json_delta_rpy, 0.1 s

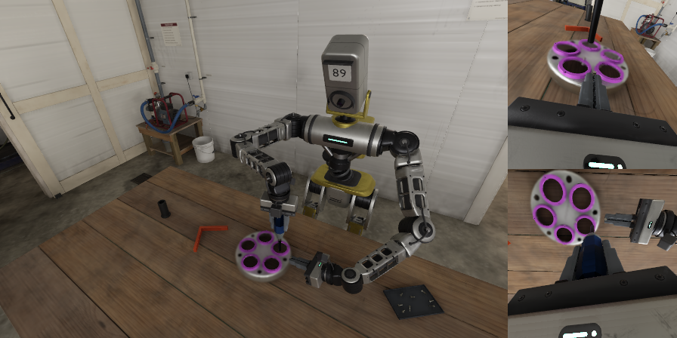R 489 -55 234, 0 0 -100, -25 97 0, 33. L 475 -7 67, -3 -97 -23, -100 3 0, 2. Base. Camera 1021 246 854, -68 -50 -54, -55 83 -7

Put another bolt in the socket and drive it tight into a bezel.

{"right": {"position": {"x": -1.3, "y": 13.2, "z": 0.0}, "grip": 0.21}, "left": {"position": {"x": 1.0, "y": 4.3, "z": 1.0}, "rotation": {"roll": -1.0, "pitch": 0.0, "yaw": 0.1}, "grip": 0.00}}
